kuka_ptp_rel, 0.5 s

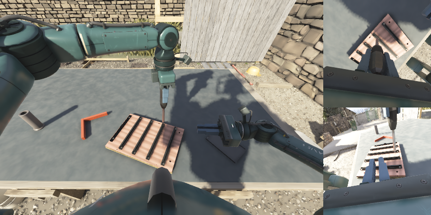R joints 18 64 -39 110 -34 47 -93, 394 -147 135, 14 98 -14, 99 -15 -1, 9. L joints 106 9 -99 76 108 -87 -14, 489 -9 217, -1 0 -100, -98 -19 1, 30. Torso joints 336. Base. Head 0 43. Camera 112 0 510, 73 0 -68, 0 -100 0

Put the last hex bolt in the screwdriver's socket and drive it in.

R: GRIP(9.6)
L: PTP_REL {A1 -3.21, A2 -0.95, A3 -1.07, A4 -2.24, A5 -2.35, A6 1.98, A7 -1.32}
L: GRIP(0.0)
